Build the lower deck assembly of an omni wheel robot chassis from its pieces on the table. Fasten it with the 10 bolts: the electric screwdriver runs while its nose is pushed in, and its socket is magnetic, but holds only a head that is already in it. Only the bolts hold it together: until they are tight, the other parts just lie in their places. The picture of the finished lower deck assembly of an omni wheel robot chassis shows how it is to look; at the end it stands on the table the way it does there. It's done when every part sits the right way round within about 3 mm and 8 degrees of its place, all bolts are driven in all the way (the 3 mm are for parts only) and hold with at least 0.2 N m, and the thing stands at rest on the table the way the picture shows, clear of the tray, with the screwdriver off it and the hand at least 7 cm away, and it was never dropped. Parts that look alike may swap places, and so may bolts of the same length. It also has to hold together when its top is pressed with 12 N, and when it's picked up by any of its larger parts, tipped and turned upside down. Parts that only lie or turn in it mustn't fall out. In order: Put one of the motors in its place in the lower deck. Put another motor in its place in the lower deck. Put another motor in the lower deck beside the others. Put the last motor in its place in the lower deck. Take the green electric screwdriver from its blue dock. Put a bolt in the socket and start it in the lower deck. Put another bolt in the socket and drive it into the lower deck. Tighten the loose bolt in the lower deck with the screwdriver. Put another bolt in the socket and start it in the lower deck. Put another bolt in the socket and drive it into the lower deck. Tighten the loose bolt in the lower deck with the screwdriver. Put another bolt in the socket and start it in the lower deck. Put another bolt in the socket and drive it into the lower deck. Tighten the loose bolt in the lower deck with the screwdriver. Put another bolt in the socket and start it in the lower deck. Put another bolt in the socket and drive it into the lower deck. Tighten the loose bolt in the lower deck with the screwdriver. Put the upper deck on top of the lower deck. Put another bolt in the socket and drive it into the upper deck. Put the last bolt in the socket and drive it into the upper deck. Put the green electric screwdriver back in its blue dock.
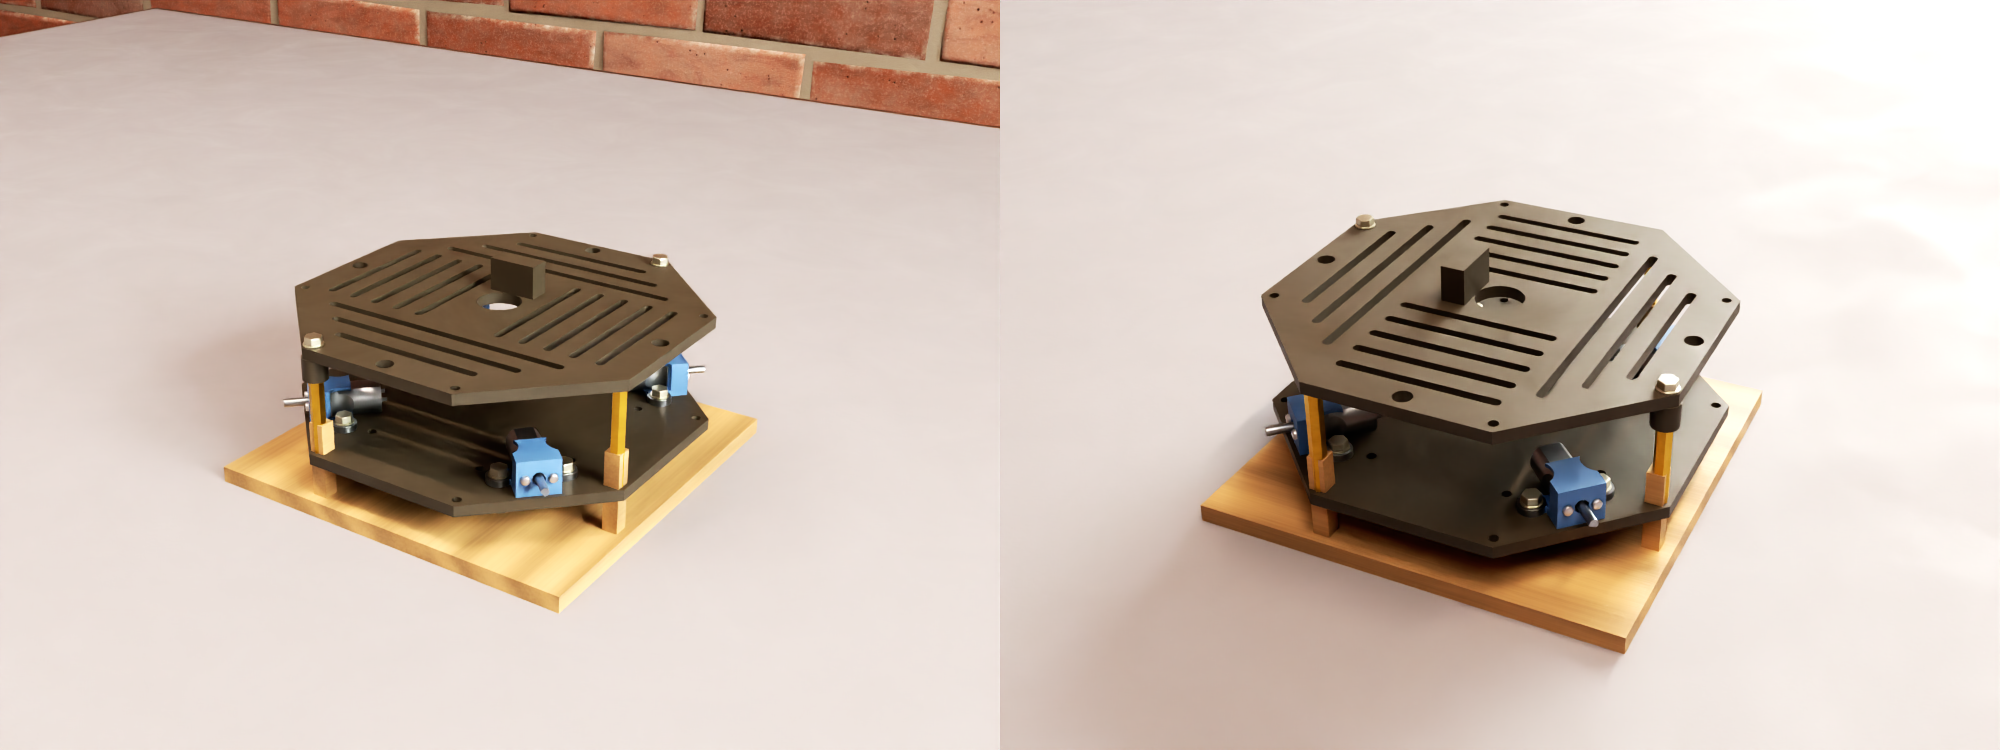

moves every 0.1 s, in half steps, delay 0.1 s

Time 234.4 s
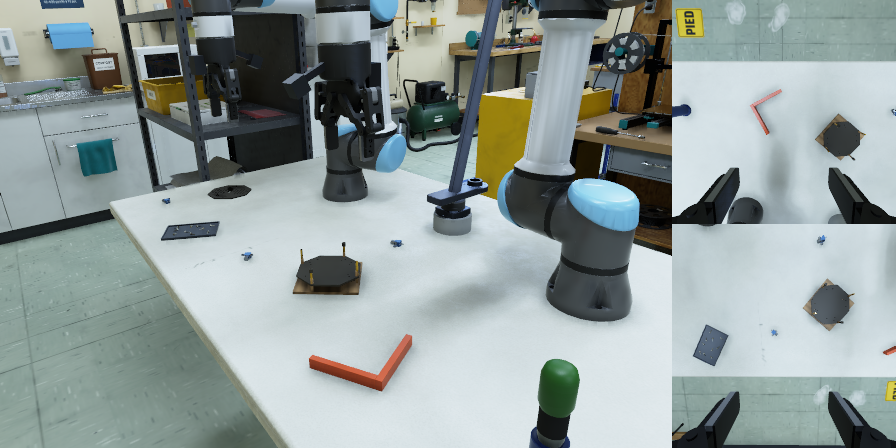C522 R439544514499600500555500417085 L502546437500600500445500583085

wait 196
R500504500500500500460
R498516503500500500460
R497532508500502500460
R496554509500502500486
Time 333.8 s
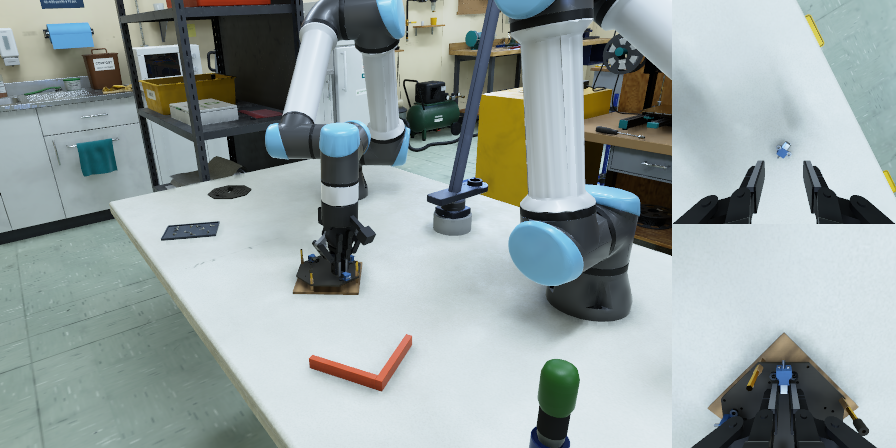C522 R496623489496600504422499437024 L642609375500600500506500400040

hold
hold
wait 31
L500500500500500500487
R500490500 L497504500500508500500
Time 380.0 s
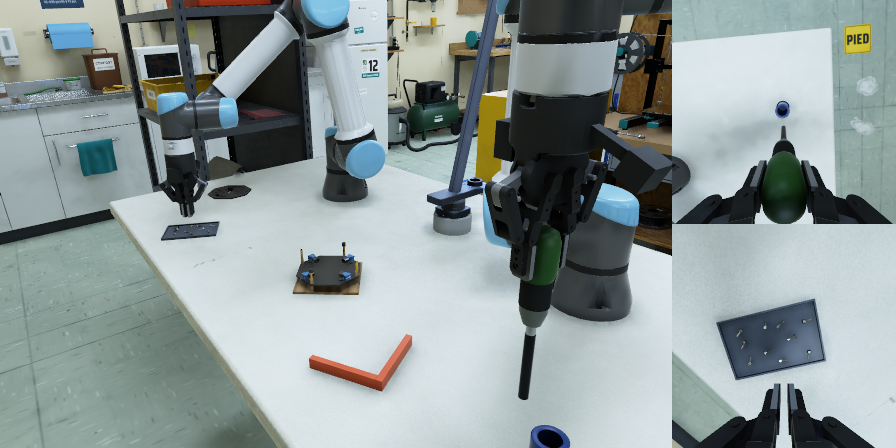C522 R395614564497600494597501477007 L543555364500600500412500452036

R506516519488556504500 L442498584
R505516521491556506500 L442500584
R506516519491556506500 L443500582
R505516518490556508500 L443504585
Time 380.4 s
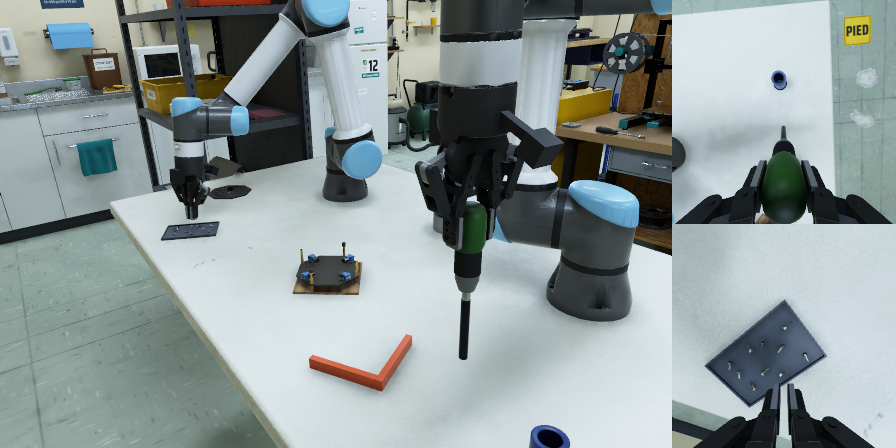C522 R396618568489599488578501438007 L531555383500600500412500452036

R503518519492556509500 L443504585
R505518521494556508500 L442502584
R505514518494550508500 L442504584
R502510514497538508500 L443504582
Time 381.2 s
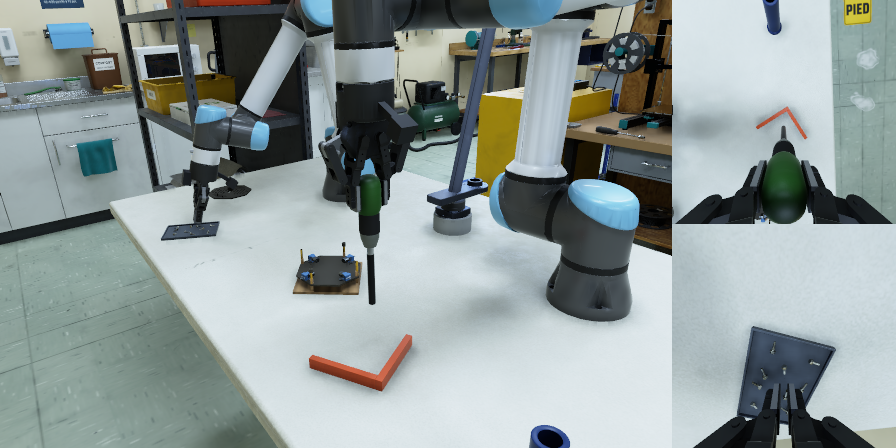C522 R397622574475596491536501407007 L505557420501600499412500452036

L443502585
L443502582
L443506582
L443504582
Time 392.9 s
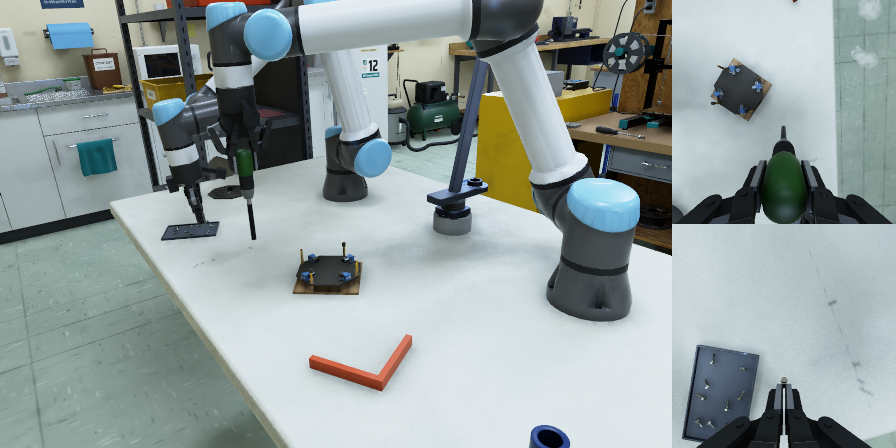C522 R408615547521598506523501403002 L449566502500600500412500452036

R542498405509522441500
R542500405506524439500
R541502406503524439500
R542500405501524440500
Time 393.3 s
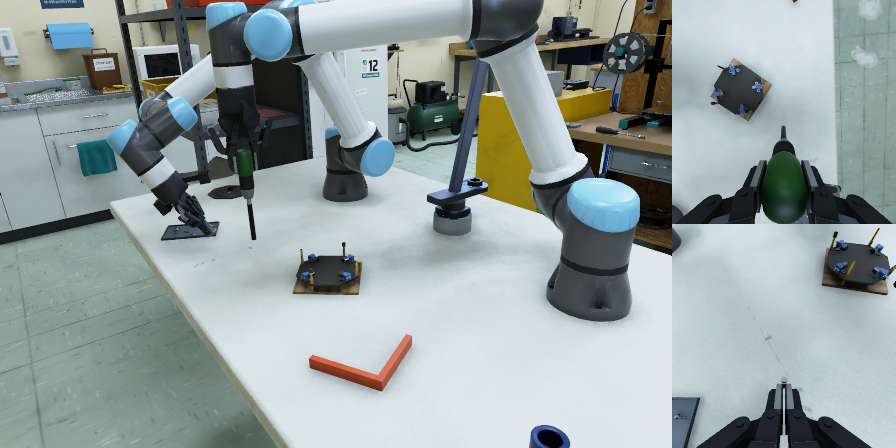C522 R418615527561579505507501400002 L449566502500600500412500452036

R539498405499524441500
R534498416498522447500
R527500429496518453500
R517510451496512468500
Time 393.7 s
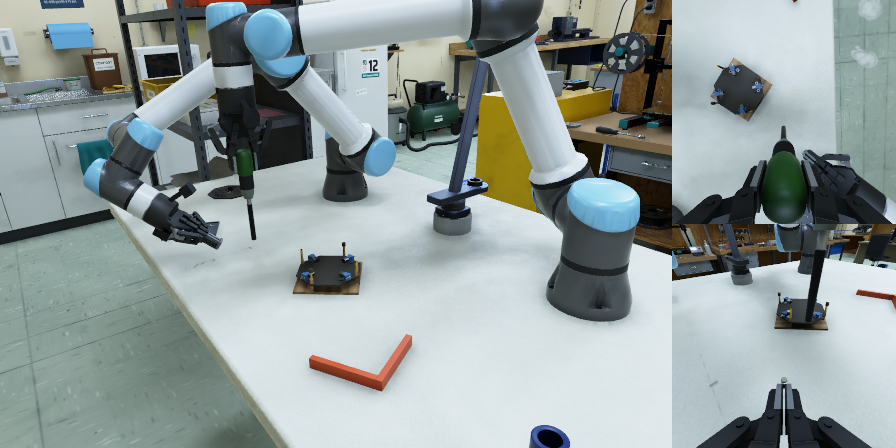C522 R426614508586551494493501400002 L449566502500600500412500452036

R510520475497508481500
R519518487
R537512492
R559504492
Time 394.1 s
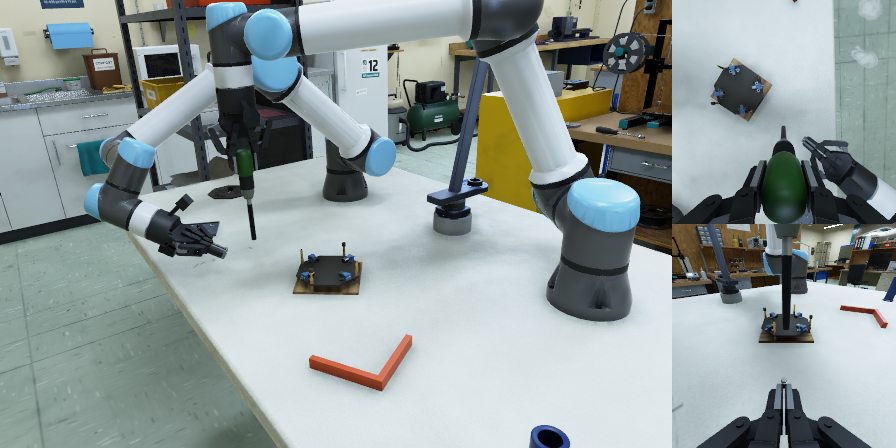C522 R431617504590543491490500401002 L449566502500600500412500452036

R572500491
R563500493
R544500496
R523500499
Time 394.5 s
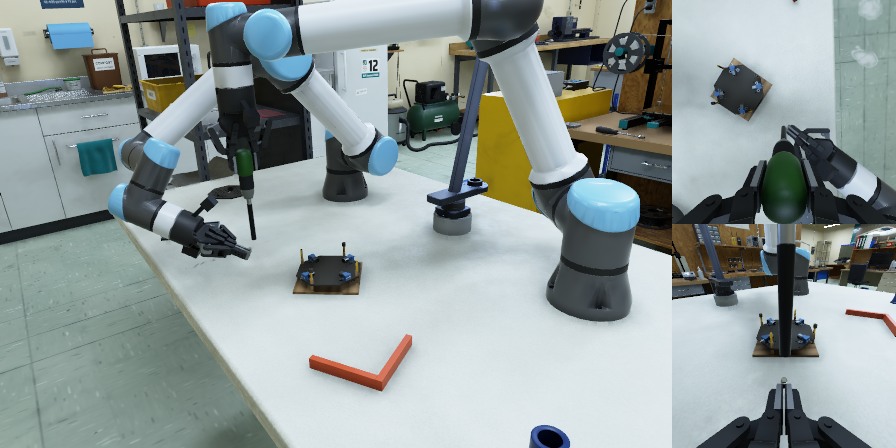C522 R445617503589544491490500401002 L449566502500600500412500452036

hold
R500500500
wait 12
R501500498 L500502500
R502500497 L500506500
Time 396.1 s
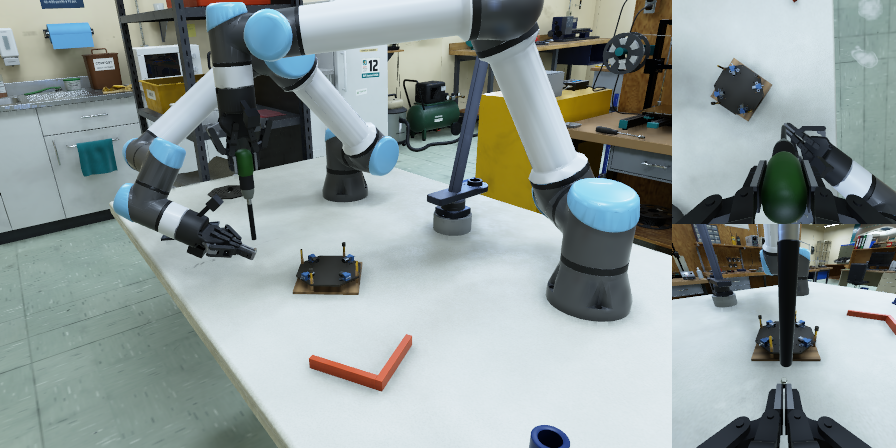C522 R446617503589544490489500401002 L449566502500600500412500452036

L500510500
R501500498 L500510500
L500510500
L500510500
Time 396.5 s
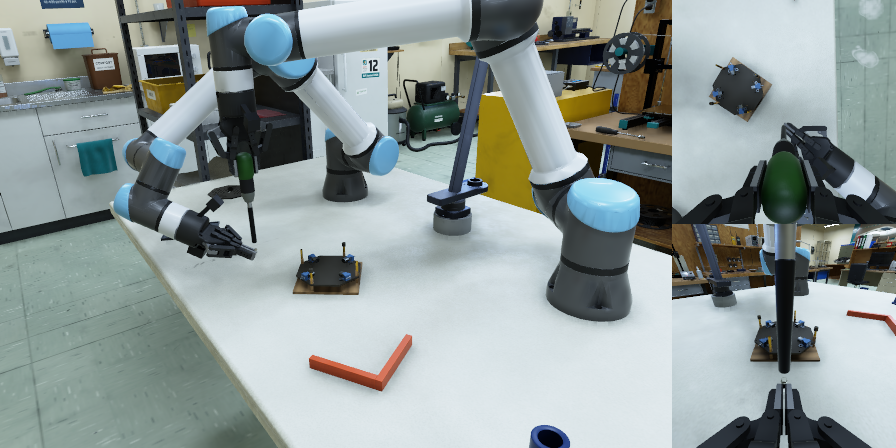C522 R446617502589544490489500401002 L449569502500600500412500452036

L500506500
hold
L500498500
hold
hold
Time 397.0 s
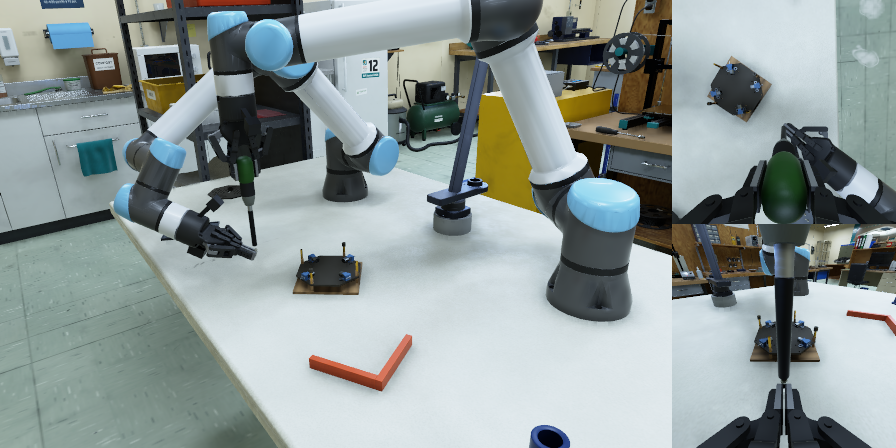C522 R446617502589544490489500401002 L449570502500600500412500452036

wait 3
L500500500
L500502500
hold
L500500500
L500500500
L500502500
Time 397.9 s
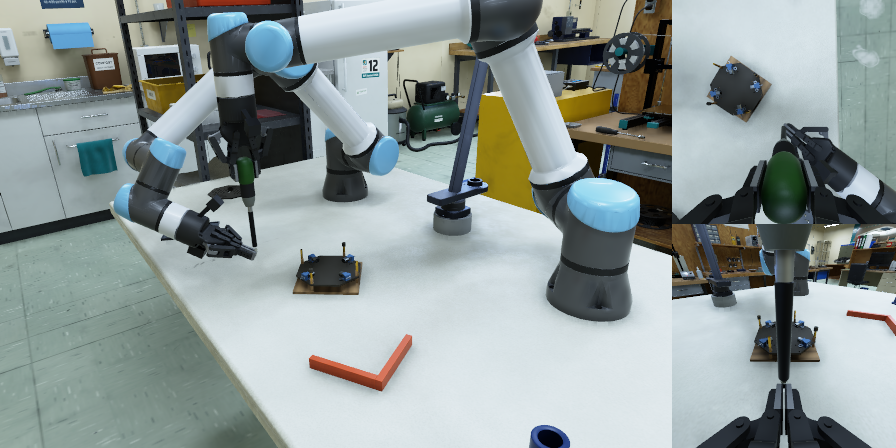C522 R446617502589544490489500401002 L449571502500600500412500452036

hold
hold
L500500500
hold
L500502500
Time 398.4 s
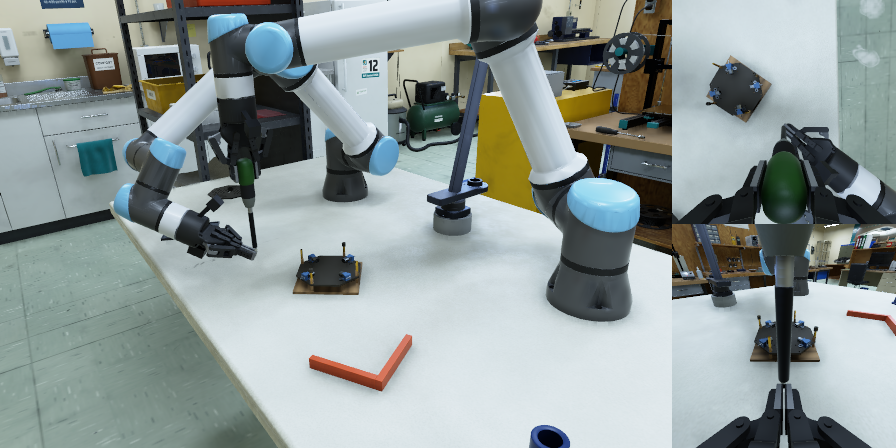C522 R446617502589544490489500401002 L449571502500600500412500452036

hold
L500500500
L500500500
hold
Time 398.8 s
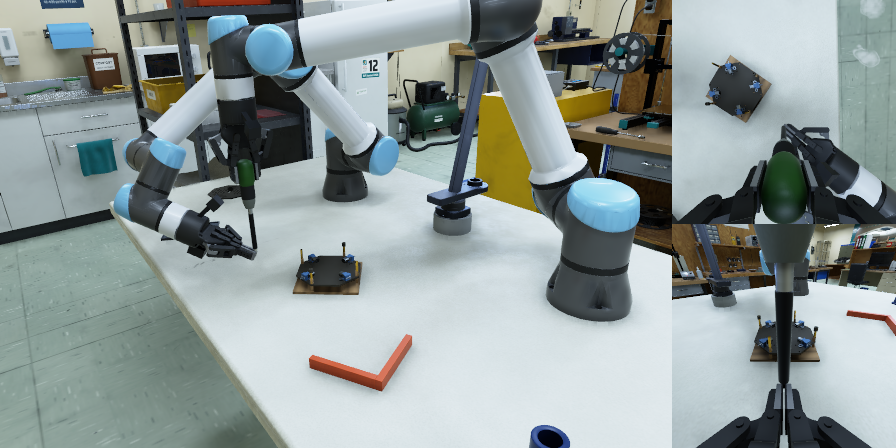C522 R446617502589544490489500401002 L449572502500600500412500452036

L500500500
L500500500
L500502500
R500498500
R500498500 L500498500
hold
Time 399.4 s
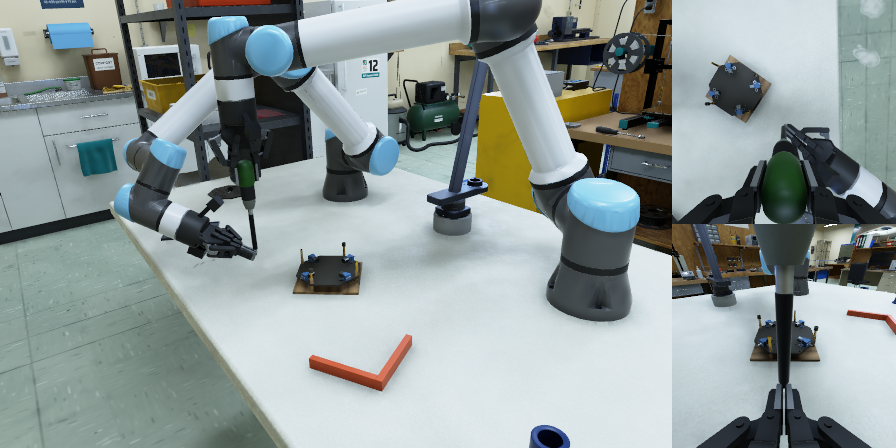C522 R446617502589544490489500401002 L449572502500600500412500452036

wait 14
L503500500
hold
hold
L500500500500512500500
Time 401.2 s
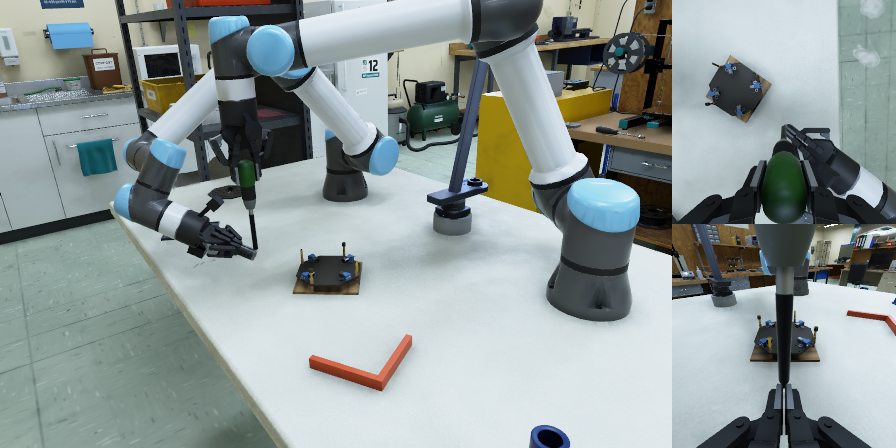C522 R446617502589544490489500401002 L449572502500600500412500452036

L500502500500530500500
L500500500500542500500
L501500498500546500500
L501500498500546500500
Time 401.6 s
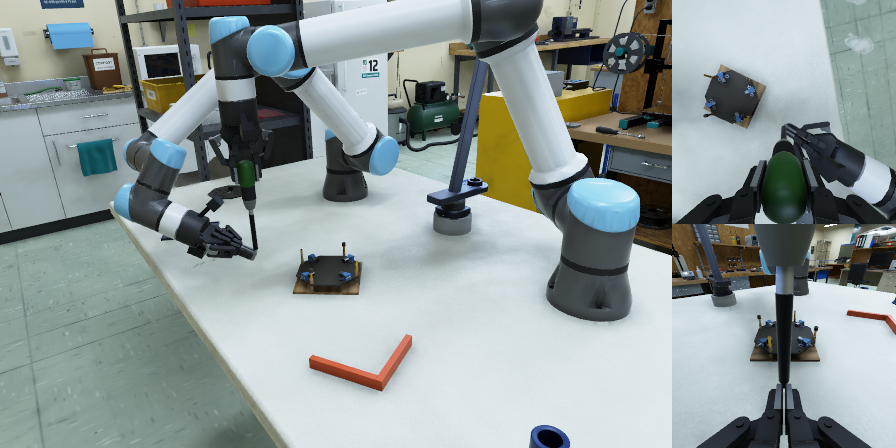C522 R446617502589544490489500401002 L449572502500600500403500475036

L500500500500544500500
L500502500498544499500
L500502500500546500500
L500500500500546500500
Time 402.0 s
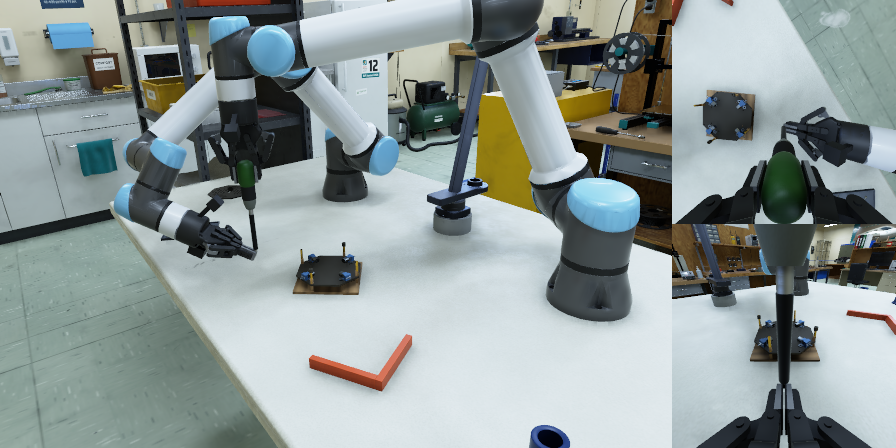C522 R446617502589544490489500401002 L449572502500600500400500510036

L500500500498544499500
L500500500500544500500
L501500498500544500500
L500500500500544500500
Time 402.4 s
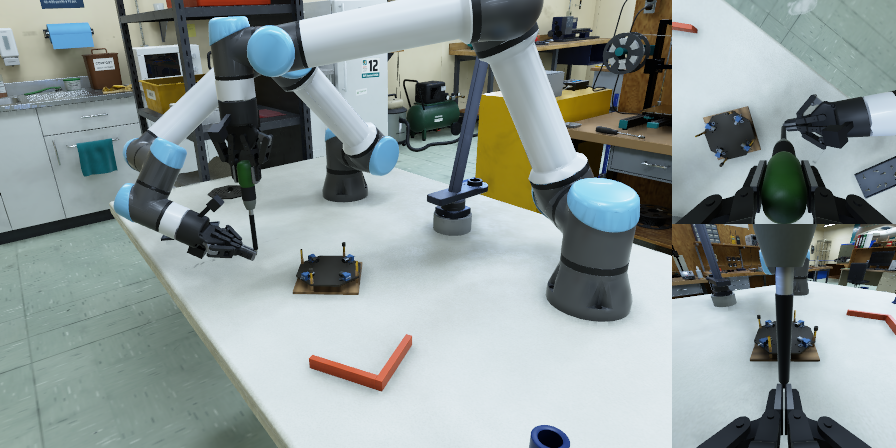C522 R446617502589544490489500401002 L449573502500600501412500547036

L500498500498544499500
L500500500498546499500
L500500500498546499500
L500500500498544499500
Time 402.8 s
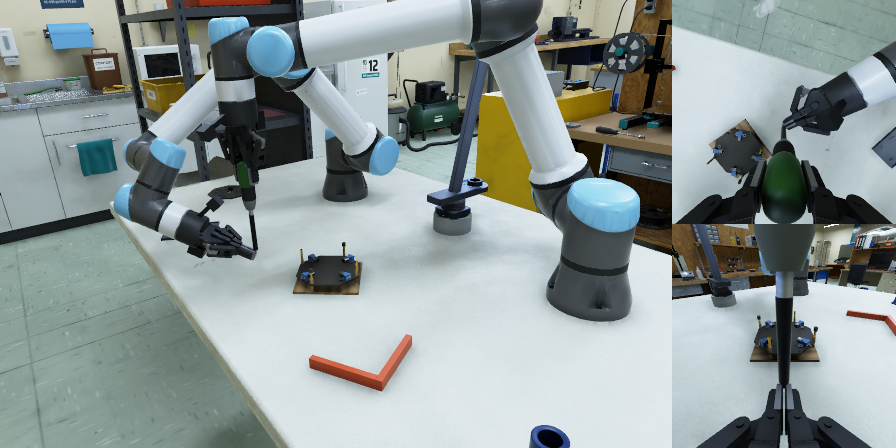C522 R446617502589544490489500401002 L449573502500600501430500571036

L501500498500544500500
L501500498500532500500
L498500499498514499500
hold
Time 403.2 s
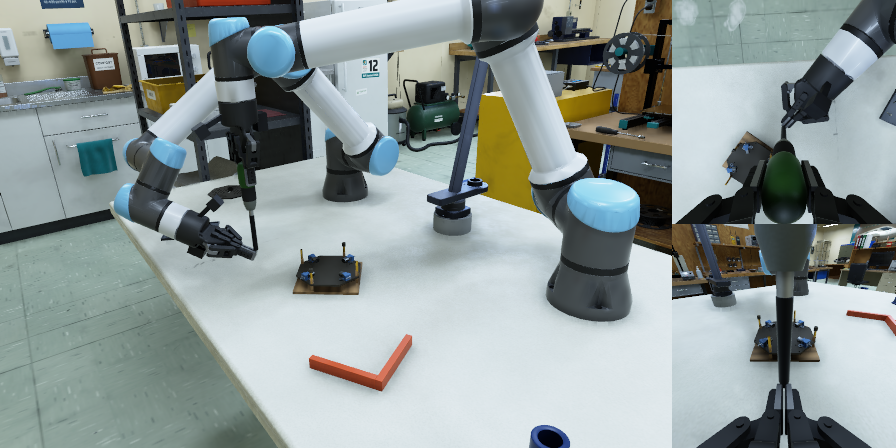C522 R446617502589544490489500401002 L449573502501600501452500588036

L500500500
hold
hold
hold
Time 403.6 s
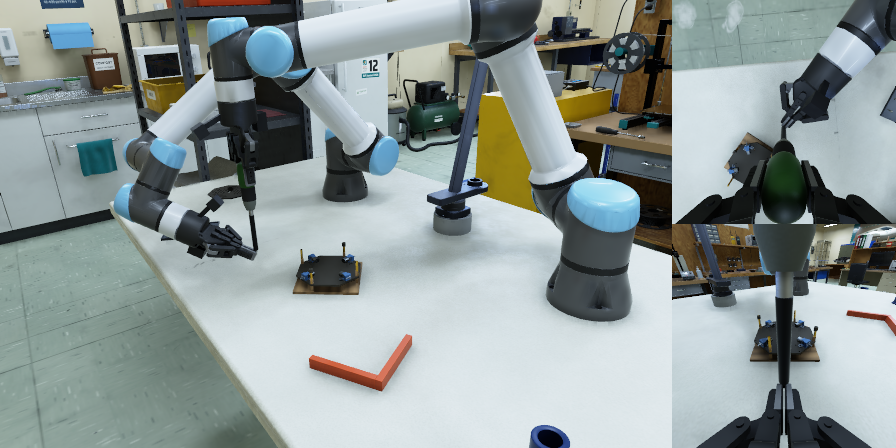C522 R446617502589544490489500401002 L449573502501600501452500588036

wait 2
L500502500500496500500
L500502500500492500500
L500502500498492499500
L500504500498492499500
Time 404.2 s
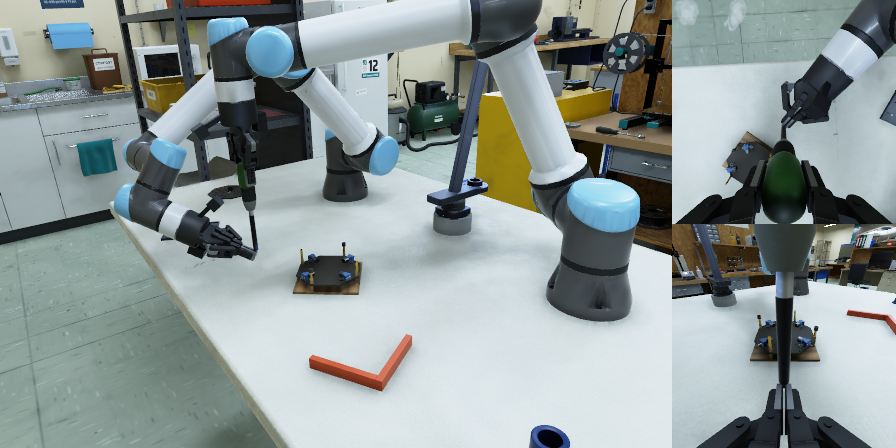C522 R446617502589544490489500401002 L449573502501600501448500586036

L501504498500498500500
L501502498500506500500
hold
hold
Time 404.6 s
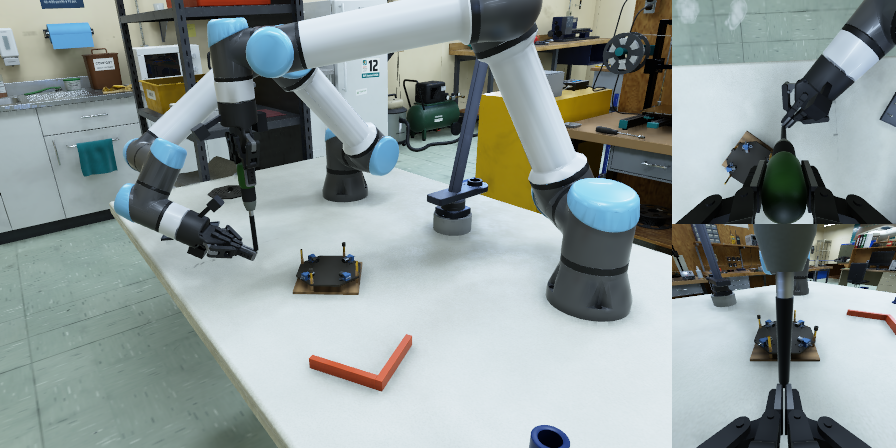C522 R446617502589544490489500401002 L449573502501600501449500586036

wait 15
R500500500500500500514
hold
L500500500
R500500500500500500488 L500484500
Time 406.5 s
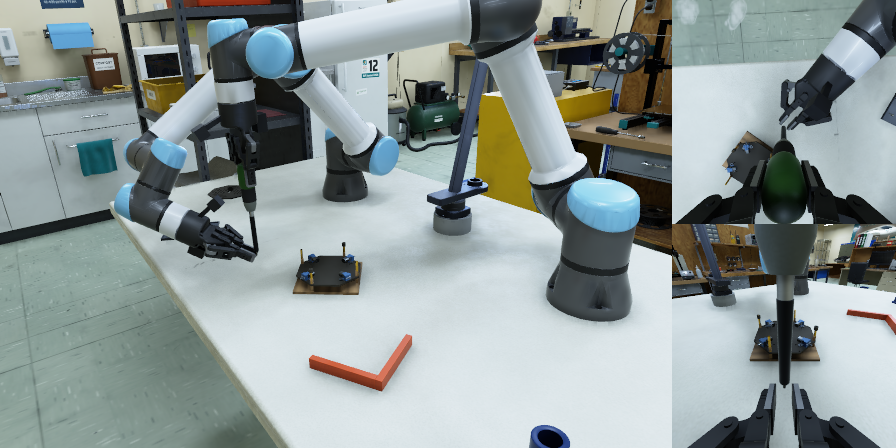C522 R446617502589544490489500401020 L449574501501600501449500586036

R500500500 L504472501
L520476502499496502500
R501500498 L540490501500490500500
R511498495500494500500 L567498502500484500500
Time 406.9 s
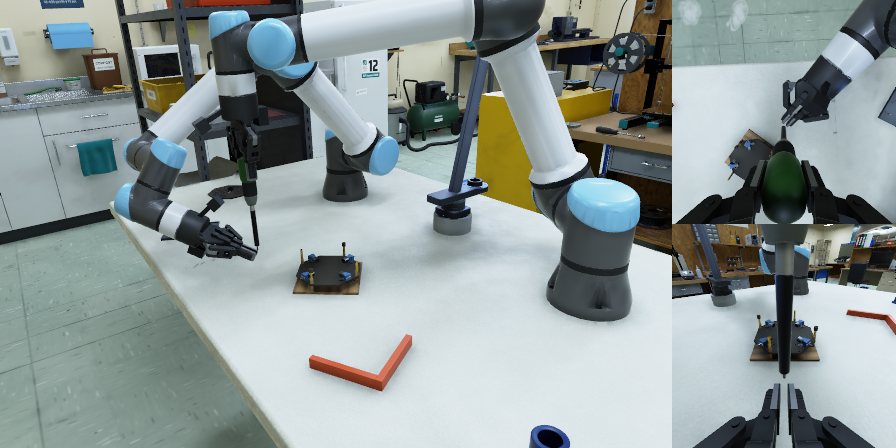C522 R446617502589544490489500401007 L453570502501600500447500585036

R525496488503484500500 L588502503500478500500
R545494478504472501500 L600504504500476500500
R559496471505464503500 L604504504500476500500
R574496471505462503500 L603504506500476500500
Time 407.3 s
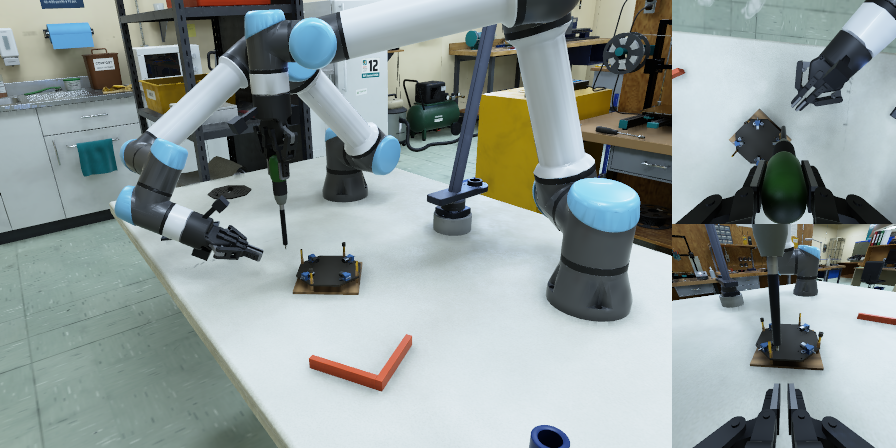C522 R453616498589545505504502400007 L472571502500600501434500575036

R580500480506466502500 L602506508499476497500
R584508495504478501500 L599506505499476497500
R576516509 L590506504500478500500
R563524515 L568516504500484500500
